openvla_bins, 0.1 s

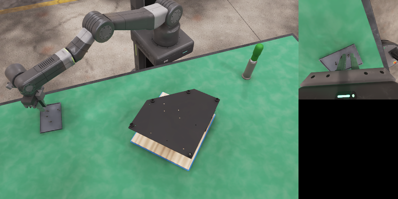R -488 35 1229, 11 58 81, 13 -81 57, 14. Camera 1057, 0 -58 -81

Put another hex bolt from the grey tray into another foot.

128 129 129 128 129 129 39
